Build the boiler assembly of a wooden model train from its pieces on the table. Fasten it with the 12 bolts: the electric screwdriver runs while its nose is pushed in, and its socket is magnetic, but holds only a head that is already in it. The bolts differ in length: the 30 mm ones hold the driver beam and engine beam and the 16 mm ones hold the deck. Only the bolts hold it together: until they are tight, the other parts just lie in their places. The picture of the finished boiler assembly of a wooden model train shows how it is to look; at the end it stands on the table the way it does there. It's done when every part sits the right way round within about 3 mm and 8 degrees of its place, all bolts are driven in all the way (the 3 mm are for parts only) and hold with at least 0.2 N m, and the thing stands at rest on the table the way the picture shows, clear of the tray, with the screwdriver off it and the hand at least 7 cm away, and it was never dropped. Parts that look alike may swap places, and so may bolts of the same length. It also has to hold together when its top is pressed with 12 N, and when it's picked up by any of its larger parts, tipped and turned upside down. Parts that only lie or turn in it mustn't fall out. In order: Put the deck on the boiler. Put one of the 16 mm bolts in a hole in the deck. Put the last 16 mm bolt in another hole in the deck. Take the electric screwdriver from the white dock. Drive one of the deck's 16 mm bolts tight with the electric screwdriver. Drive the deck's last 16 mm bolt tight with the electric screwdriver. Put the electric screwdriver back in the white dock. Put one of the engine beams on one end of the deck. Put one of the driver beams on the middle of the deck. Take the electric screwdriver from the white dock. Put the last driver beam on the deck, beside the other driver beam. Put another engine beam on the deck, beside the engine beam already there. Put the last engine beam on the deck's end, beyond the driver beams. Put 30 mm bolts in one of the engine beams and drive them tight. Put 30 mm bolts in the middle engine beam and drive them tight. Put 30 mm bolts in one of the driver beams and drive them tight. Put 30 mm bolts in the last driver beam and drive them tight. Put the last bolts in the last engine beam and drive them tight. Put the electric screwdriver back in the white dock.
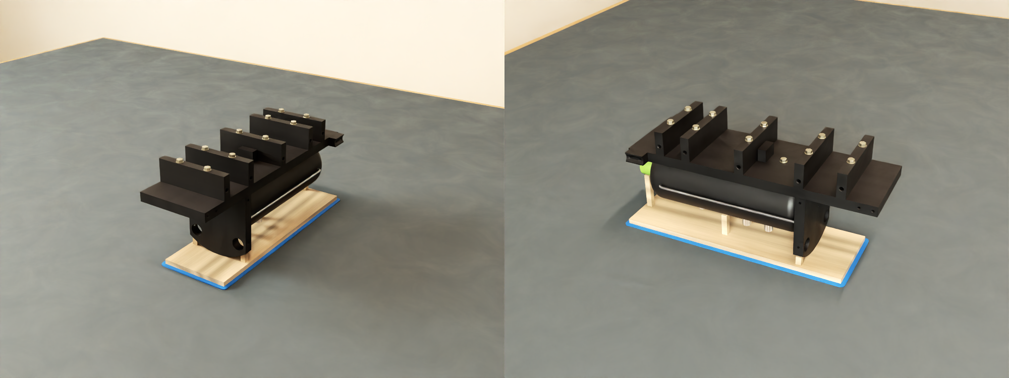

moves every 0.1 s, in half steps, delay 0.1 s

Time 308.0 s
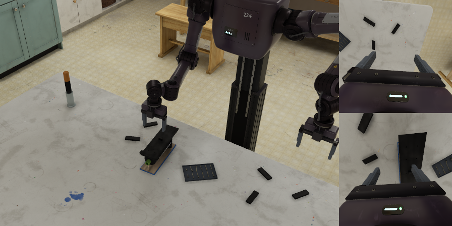C538 R478807615499600500590501456090e522755684 L636762524500600500584500445110e676652574

R434488571
R434488571
R438490567
R442490562
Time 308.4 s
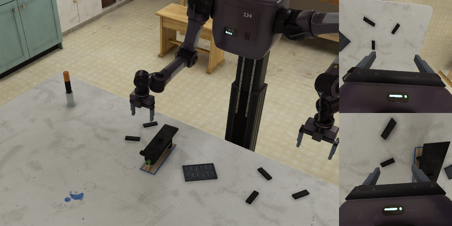C538 R464804630499600500590500456090e521754689 L636762524500600500584500445110e676652573

R454492550
R469494536
R485496520
R494498508
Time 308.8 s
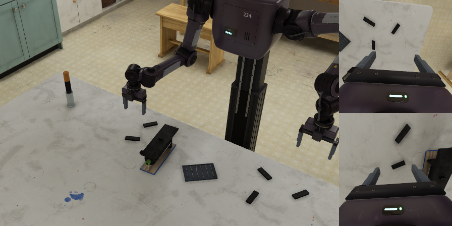C538 R456803638499600500590501456090e520754691 L636762524500600500584500445110e676652573

hold
hold
hold
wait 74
B500497497
